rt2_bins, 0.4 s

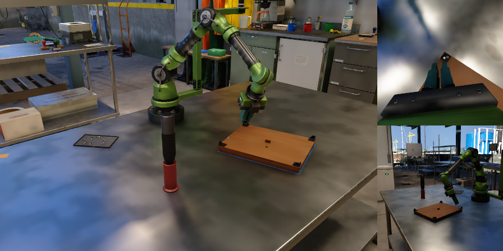R 353 141 71, -42 15 -89, 48 88 -7, 11. Camera 1079 -730 534, -71 57 -40, 63 78 -2

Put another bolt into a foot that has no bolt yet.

0 125 69 134 95 131 48 225
